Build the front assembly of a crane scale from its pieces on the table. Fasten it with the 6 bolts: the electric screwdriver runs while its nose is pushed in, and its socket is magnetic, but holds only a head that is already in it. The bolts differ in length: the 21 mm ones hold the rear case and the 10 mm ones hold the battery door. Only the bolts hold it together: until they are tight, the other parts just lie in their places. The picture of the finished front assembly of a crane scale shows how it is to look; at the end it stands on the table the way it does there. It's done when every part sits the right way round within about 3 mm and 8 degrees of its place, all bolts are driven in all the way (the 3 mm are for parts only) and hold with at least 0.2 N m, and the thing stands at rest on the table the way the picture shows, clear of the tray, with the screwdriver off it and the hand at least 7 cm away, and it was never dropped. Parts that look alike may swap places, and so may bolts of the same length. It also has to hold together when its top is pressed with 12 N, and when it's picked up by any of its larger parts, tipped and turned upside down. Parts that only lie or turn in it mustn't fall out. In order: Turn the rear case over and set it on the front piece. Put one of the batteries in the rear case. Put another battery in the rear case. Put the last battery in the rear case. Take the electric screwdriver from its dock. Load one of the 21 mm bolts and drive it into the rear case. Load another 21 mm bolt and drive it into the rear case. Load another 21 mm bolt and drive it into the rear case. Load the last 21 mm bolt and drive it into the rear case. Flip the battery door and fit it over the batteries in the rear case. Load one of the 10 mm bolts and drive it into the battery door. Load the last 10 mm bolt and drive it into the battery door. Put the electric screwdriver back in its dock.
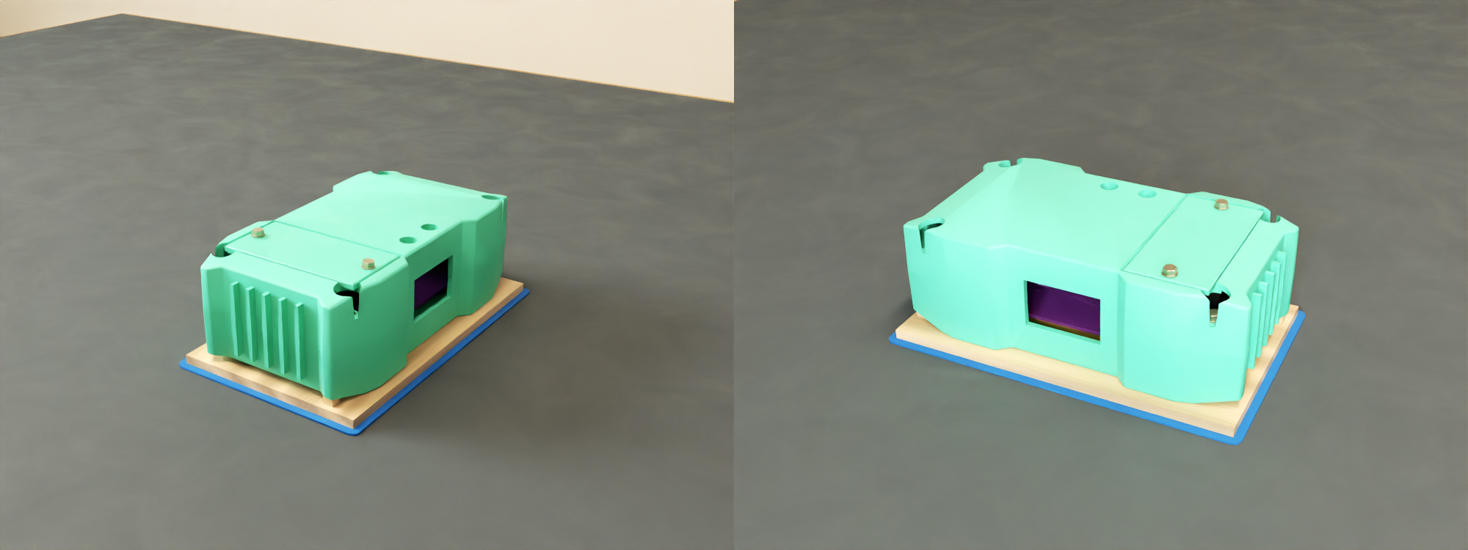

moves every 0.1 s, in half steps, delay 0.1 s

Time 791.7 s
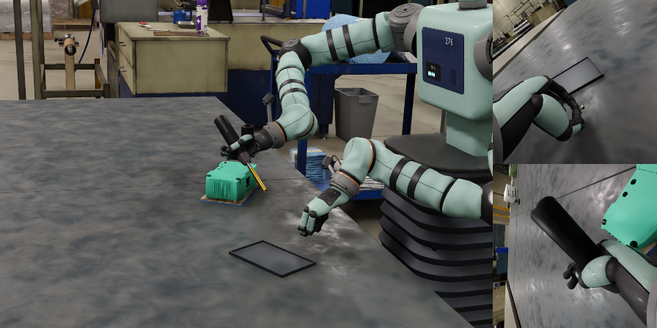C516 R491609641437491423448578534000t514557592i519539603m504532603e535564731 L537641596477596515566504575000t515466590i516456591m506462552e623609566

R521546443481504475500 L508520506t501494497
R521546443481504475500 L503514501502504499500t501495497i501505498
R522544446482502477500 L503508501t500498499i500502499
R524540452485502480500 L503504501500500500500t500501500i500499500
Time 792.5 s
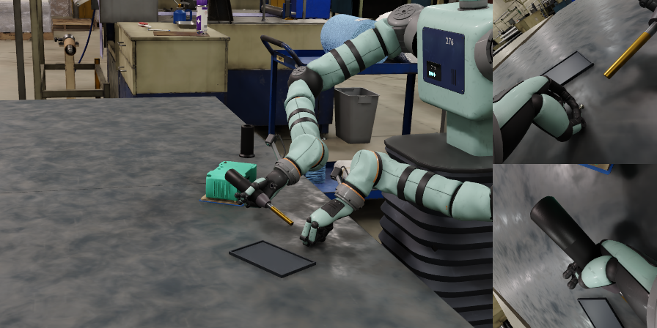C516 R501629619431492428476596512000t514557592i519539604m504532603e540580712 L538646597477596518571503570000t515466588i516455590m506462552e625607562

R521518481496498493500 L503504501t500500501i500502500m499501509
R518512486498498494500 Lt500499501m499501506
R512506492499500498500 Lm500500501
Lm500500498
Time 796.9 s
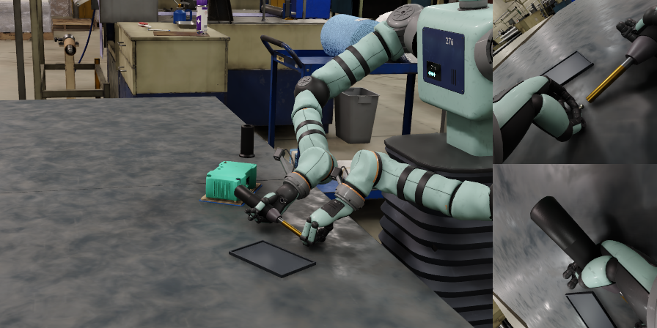C516 R506635613431492428479597510000t514557592i519539604m504532603e544585706 L538646597478596518571504570000t515466588i516455590m505463557e625607561

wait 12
Ri500499500
hold
hold
Rm501505502
Rt498490507
hold
hold
hold
hold
hold
Ri499498499
hold
hold
hold
hold
hold
hold
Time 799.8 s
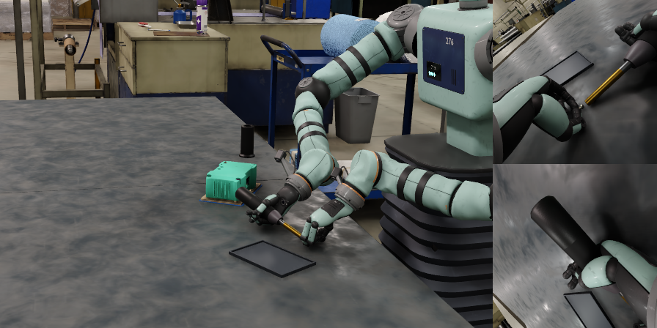C516 R506635613431493428479597510000t514556592i519539603m504531602e545585705 L538646597478596518571504570000t515466588i516455590m505463557e625607561

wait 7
Lt499499500
hold
hold
hold
hold
hold
hold
R501496497
R503496495
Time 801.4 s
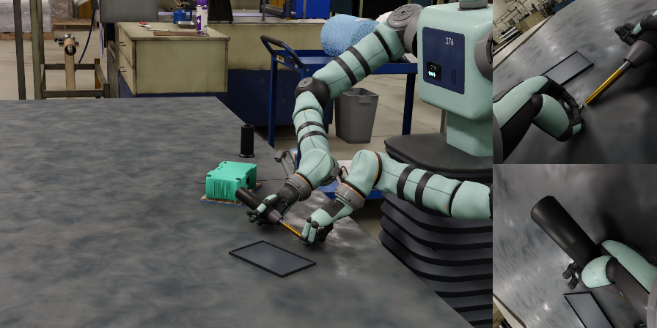C516 R506635613431493428479597510000t514556592i519539603m504531602e545585705 L538646597478596518571504570000t515466588i516455590m505463557e625607561

R504494492
R506494494
R505496496
R503498497
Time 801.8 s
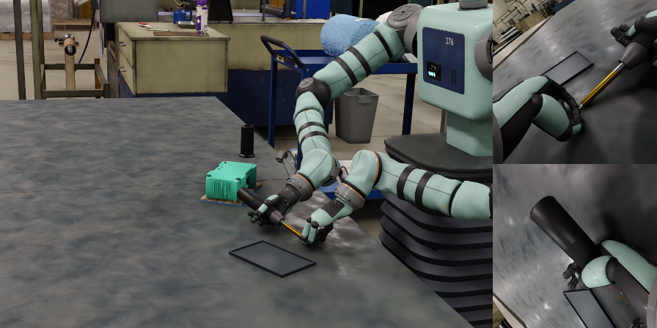C516 R507635611431493428479597510000t514556592i519539603m504531602e545586704 L538646597478596518571504570000t515466588i516455590m505463557e625607561

R503498497
R506496498
R506496498
R505498496
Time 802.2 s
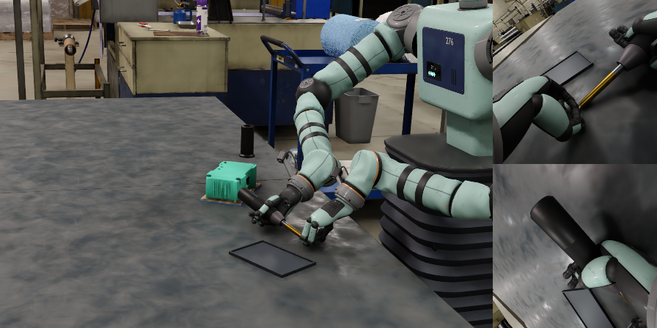C516 R508635611431493428479597510000t514556592i519539603m504531602e545586704 L538646597478596518571504570000t515466588i516455590m505463557e625607561

R505496496
R507496496t499490507
R506496494
R506496494
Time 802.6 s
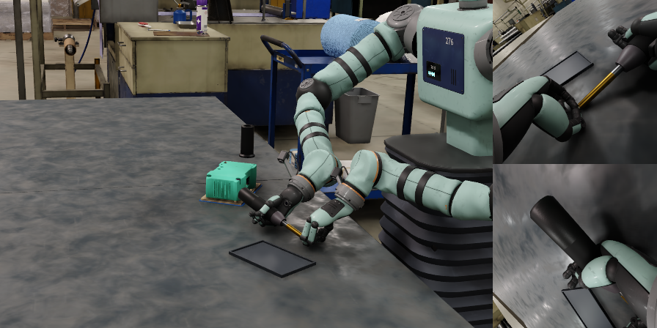C516 R508635610432493427479597510000t514556592i519539603m504532602e546586703 L538646597478596518571504570000t515466588i516455590m505463557e625607561

R506496494
R507496496 Lt500498500i500503499m500500499
R507496496 Li500504499
R506496494 Lt500497500i501504499m500499498
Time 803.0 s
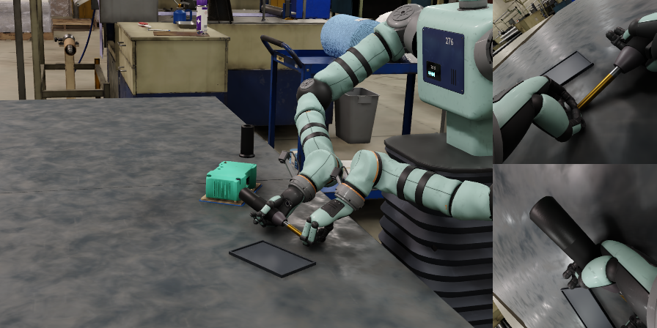C516 R509635610432493427479597510000t514556592i519539603m504532602e546586703 L538646597478596518571504570000t515466588i516455590m505463557e625607561

R506498494 Li501505498
R506498494i499498499 Lt500496499m500500498
Lm500500498
R507496496 Lt500499500i500503499
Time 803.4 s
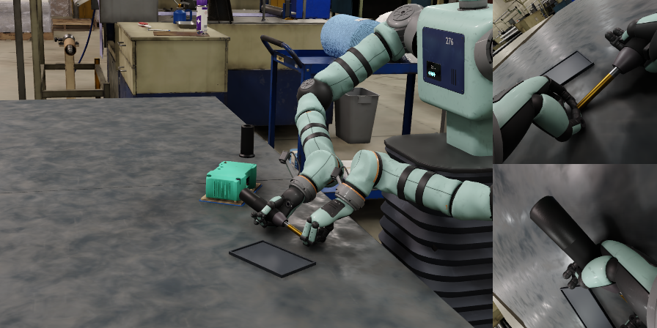C516 R509635609432493427479597510000t514556592i519538603m504532602e546586702 L538646597478596518571503570000t515465588i516455590m505463555e625607561

R507496496 Lm500500501
R507496496i500499500 Lt500499501
Li500502500m500500502
R507498496 Lm500500502
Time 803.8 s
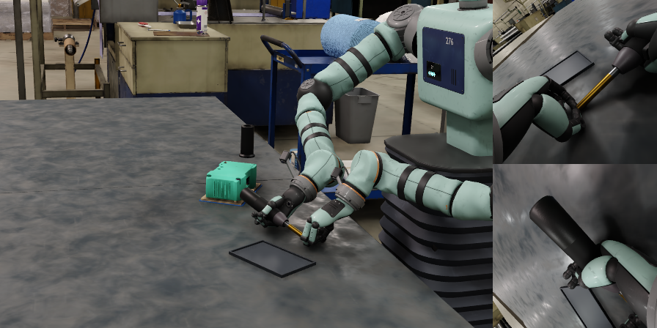C516 R509635609432493427479597510000t514556592i519539604m504532602e546586702 L538646597478596518571503570000t514466588i516455590m505463555e625607561

Ri499498499
hold
hold
hold
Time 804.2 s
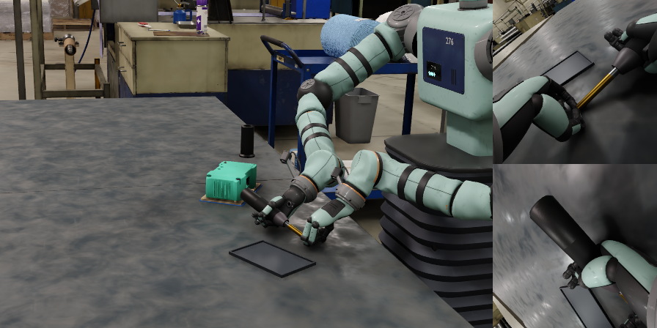C516 R509635609432493427479597510000t514556592i519539603m504532602e546586702 L539646597478596518571504570000t514465588i516455590m505463556e625607561

hold
hold
hold
hold
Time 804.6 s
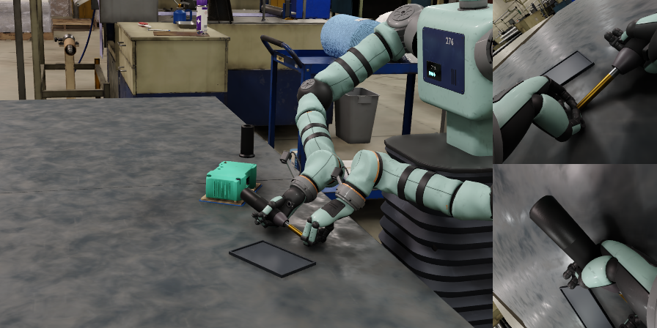C516 R509635609432493427479597510000t514556592i519539603m504532602e546586702 L539646597478596518571504570000t514465588i516455591m505463556e625607561

R502498499
R501498502
R501496502 Lt501500500i500501500
R500496500 Lt500501500i500499500
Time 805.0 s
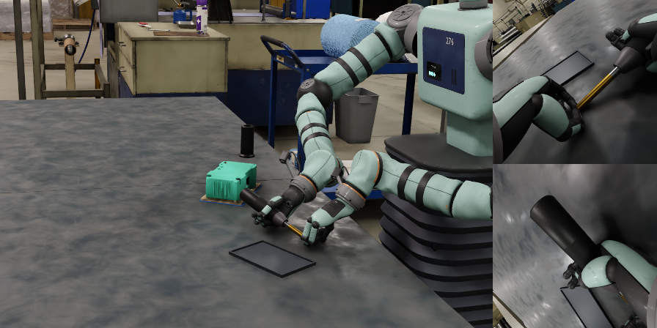C516 R509635610432493427479597510000t514556592i519539603m504532602e546586702 L539646597478596518571504570000t514465588i516455590m505463556e625607561

L499502504t500502500i500498500
L499498504t500503501i500497501
L499496504t500504501
L499494504t500505501i499495501
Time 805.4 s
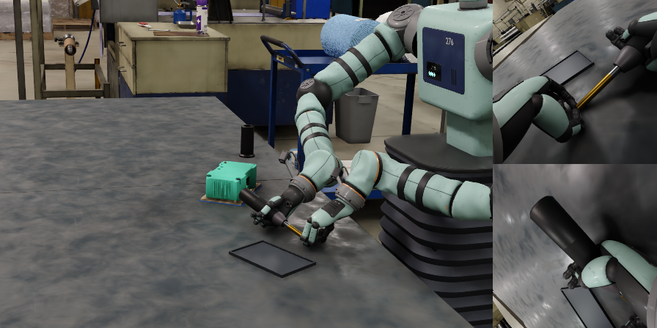C516 R509635609432493427479597510000t514556592i519539603m504532602e546586703 L539646597478596518571503570000t514466588i516453590m505463557e625607561

Lt500505501
Lt500502501i499496500
R501494504 L503494501i500499500
R499492504 L503492501t500499500i500501500
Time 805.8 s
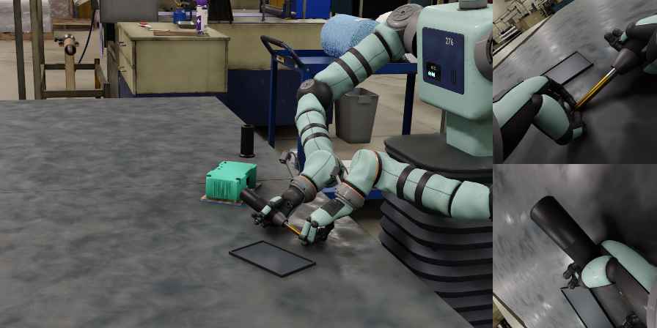C516 R509635609431493428479597510000t514556592i519539603m504532602e546586702 L538646597478596518571503570003t514471589i515449591m505463557e625607562

R496494508 L503490501t500501500i500501500m500500502
R494494508 L503490501t500502501i500500501m500501503
R496492508 L500490500m500501503
R496490508t499491507 L500488500i500499500m500501503
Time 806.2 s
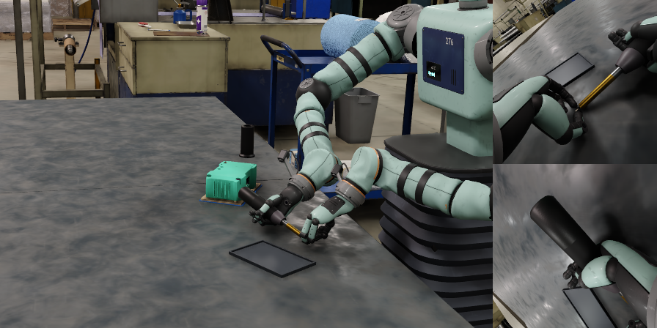C516 R508634610431493428479597510000t514556592i519539603m504532602e545586703 L538645597478596518571503570003t514472589i515449591m505463559e625607562

R494490508 L503488501t500501501m500500502
R493490511 L503490503m500500502
R492488513 L503492503
R492486513
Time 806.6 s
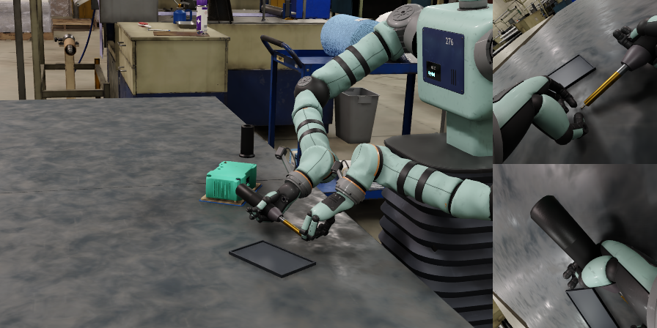C516 R506633612431493428479597510000t514556592i519539603m504532602e544585705 L539643597478596518571503570005t514473590i515448591m505464561e625607562

R495490510 Lm500499501
R499494504
hold
hold
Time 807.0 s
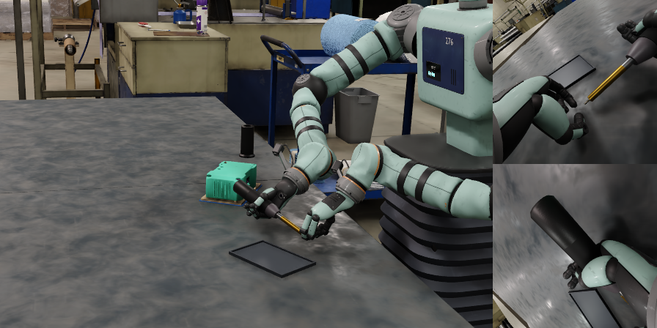C516 R505632614431493428479597510000t514556592i519539603m504532602e543584707 L539643597478596518571503570005t514473591i515448591m505463562e625607562

hold
hold
hold
hold
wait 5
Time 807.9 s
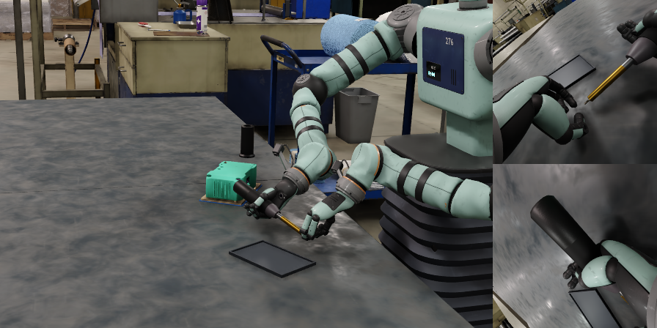C516 R505632614431493428479597510000t514556592i519539603m504532602e543584707 L539643597478596518571503570005t514473591i515448591m505463563e625607562

hold
Rt500491506
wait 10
R499488511503500503500
R495476525507498508500
R491460543514496517500e480472534
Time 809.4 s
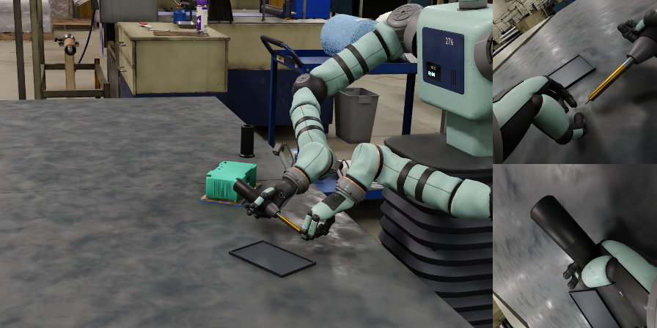C516 R505631614431492428478597511000t514556592i519539603m504532602e543583708 L539643597478596518571503570005t514473591i515448591m505463563e625607562

R486444561521496525500 L501496502
R484434573526496529500 L497490509501502502500
R486430580530496532500 L492480520501506504500
R488428584531494536500 L485470537504512505500
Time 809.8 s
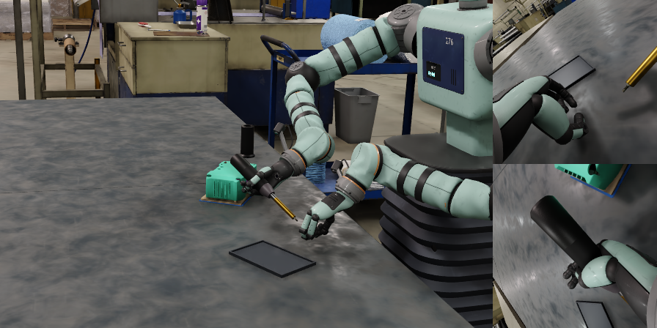C516 R502621627435492424462589524000t514556592i519539603m504532602e538576718 L538642598477596519572503570005t514473591i515448591m505463563e625607562

R489432583531494538500 L479460557504520507500e462494506
R491434581531496538500 L471462573507526508500
R493436580531496538500 L464472581509528510500
R496438579531494538500 L460478589509530510500e445490518
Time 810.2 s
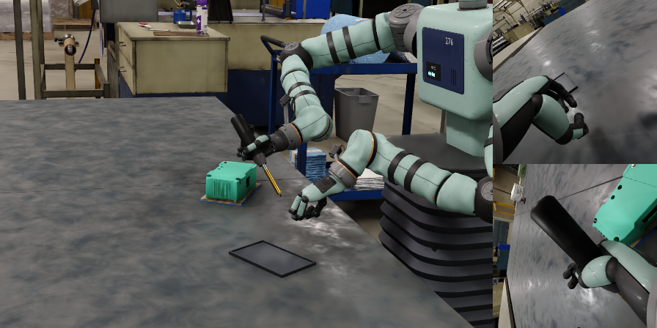C516 R500606645440494420439568540000t514556592i519539603m504532602e536565733 L533635610476594525581505559005t514473591i515448591m505463563e618606564

R500440578531494538500 L458480591511532509500
R503446579531494538500e512446557 L460480591513532508500
R505452578532494540500 L462482590513532508500
R504470577531494538500 L462484590513532508500e444478527
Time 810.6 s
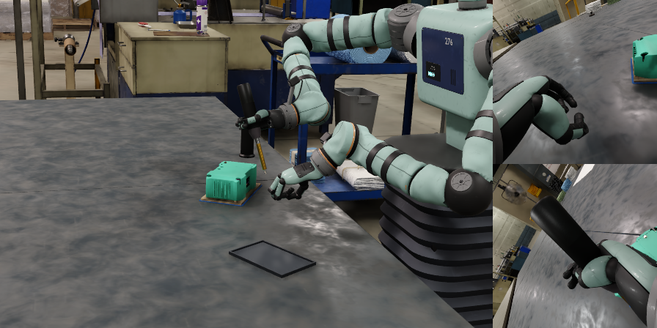C516 R500595662446497416421537550000t514556592i519539603m504532602e538553748 L523631630477590538592507539005t514473591i515448591m505463563e606604569

R503490573528494535500 L462484590515532508500
R501508554521496525500 L465484585515532506500
R502518527510498511500 L467486578513530506500
R502512508504500505500 L471488560512524504500e456472525
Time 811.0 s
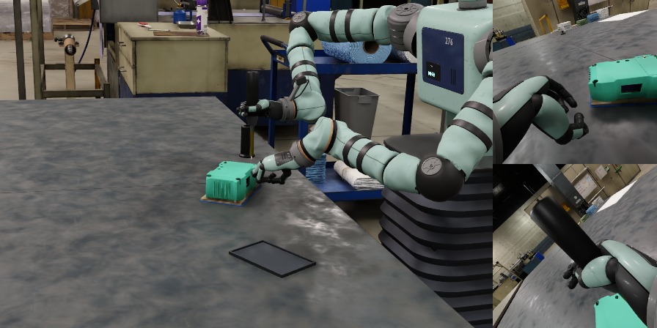C516 R500593677449501414414506551000t514556592i519539603m504532602e543547758 L515628650484585551598509517005t514473591i515448591m505463563e594599575

R504504499 L480490540509516503500
L490492520505508503500
hold
L503496501
